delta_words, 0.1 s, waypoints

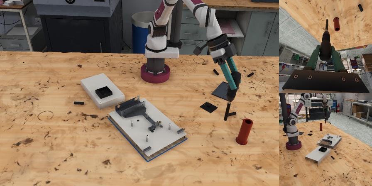R 335 503 740, 46 82 -34, 60 0 80, 37. Camera 815, 0 60 80, 100 0 0

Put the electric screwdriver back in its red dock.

R right 25 up 5 away 8 ccw 2 close 10
